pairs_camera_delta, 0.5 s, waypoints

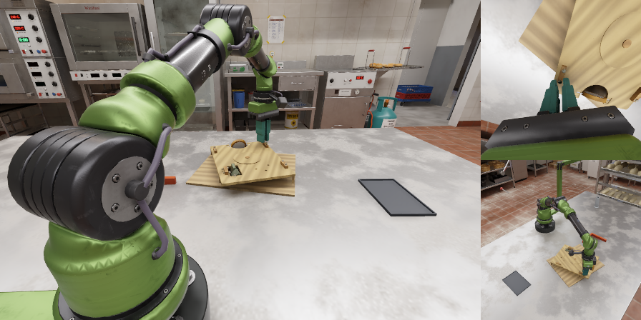R 77 -76 757, 2 91 43, -76 29 -58, 11. Camera 314, -1 -90 -43

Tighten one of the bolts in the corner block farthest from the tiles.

position x=-2 y=+0 z=-4 rotation rx=-0.6 ry=-40.7 rz=-19.0
